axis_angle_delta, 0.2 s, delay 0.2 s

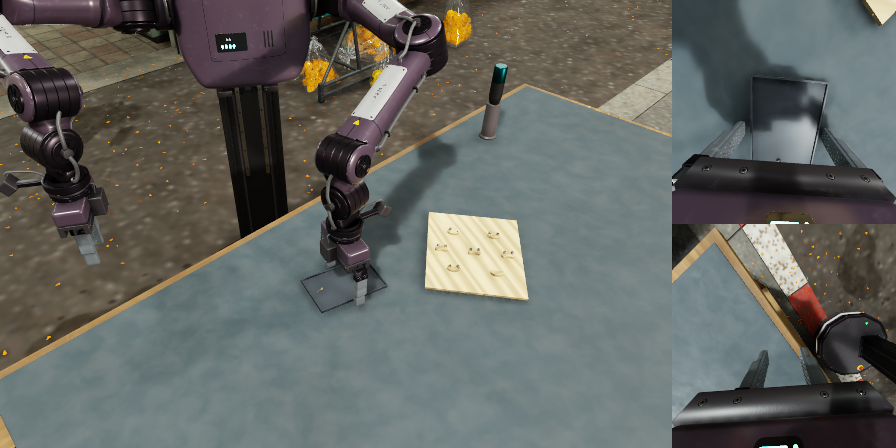R 504 -332 155, 0 0 -100, -100 0 0, 44. L 548 108 13, 0 0 -100, 97 25 0, 110. Base. Camera 1271 -79 772, -75 18 -64, 24 97 -1

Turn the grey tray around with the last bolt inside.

right position: 0.0 0.0 0.0
left position: 0.0 0.0 0.0; rotation: 0.99 0.10 -0.08 0.2; gripper: 8.6
base: 0.0 0.0 0.0
